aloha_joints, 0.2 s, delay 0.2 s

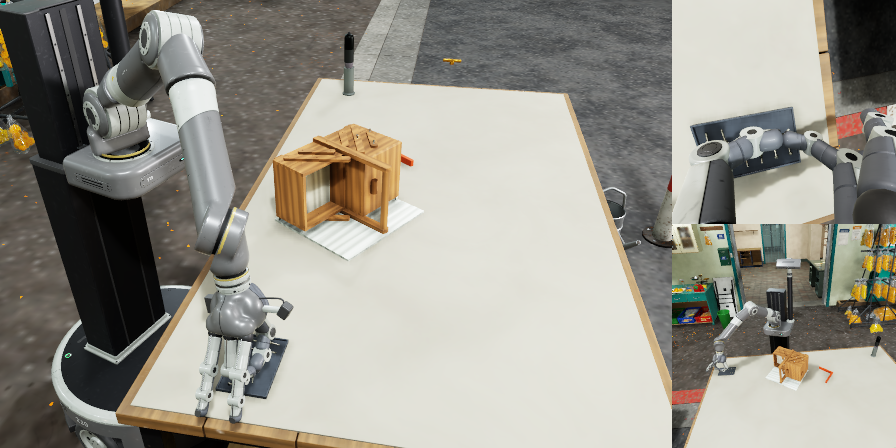R joints 15 49 -22 83 15 45 27, 674 -340 37, 21 -11 -97, 8 -99 13, 0, tips 0 -13 158, 30 106 171, 0 8 159, -30 114 166. Torso joints 669. Base. Camera 1168 -934 855, -40 73 -55, 88 48 0
[0.259, 0.856, -0.378, 1.452, 0.259, 0.782, 0.464, 0.00, 0.000, -0.013, 0.158, 0.030, 0.106, 0.171, 0.000, 0.008, 0.159, -0.030, 0.114, 0.166, 0.669, 0.000, 0.000, 0.000]

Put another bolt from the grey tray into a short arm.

[0.268, 0.819, -0.349, 1.475, 0.226, 0.803, 0.378, 0.00, 0.000, -0.012, 0.156, 0.030, 0.110, 0.168, 0.000, 0.007, 0.159, -0.030, 0.115, 0.165, 0.669, 0.000, 0.000, 0.000]
